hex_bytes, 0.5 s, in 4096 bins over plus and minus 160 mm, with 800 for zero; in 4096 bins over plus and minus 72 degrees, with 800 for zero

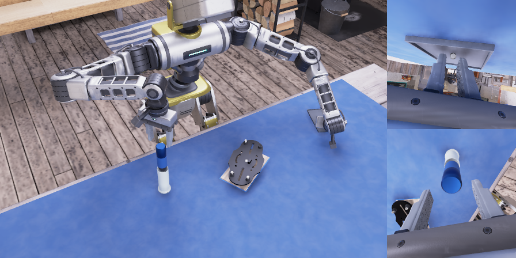R -108 841 866, 0 100 0, -90 0 44, 58. L 572 1072 1211, 19 61 77, -97 0 24, 17. Base. Camera 1854, 0 68 74, 100 0 0

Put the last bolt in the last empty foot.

8008008008008008007848238028207F87FB7FCFF8800800800
